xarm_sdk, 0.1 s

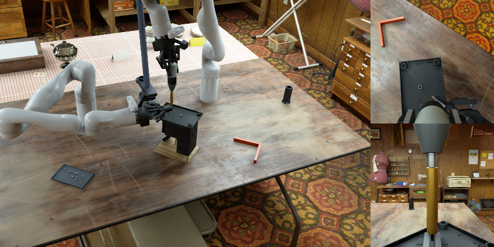R 403 -62 239, 0 100 0, 100 0 0, 2. L 404 -42 423, 24 18 -95, 57 -82 -1, 36. Camera 1738 -632 1211, -73 36 -58, 41 91 5
right.set_servo_cartesian([403.3, -62.1, 239.0, -126.5, -89.9, 36.5])
right.set_gripper_position(23)
left.set_servo_cartesian([403.5, -42.3, 423.1, -179.5, -17.6, 34.8])
left.set_gripper_position(360)

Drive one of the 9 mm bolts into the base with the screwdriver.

right.set_servo_cartesian([403.2, -61.3, 240.0, -126.6, -89.9, 36.6])
right.set_gripper_position(172)
left.set_servo_cartesian([403.7, -42.8, 422.6, -180.1, -17.3, 34.9])
left.set_gripper_position(3)
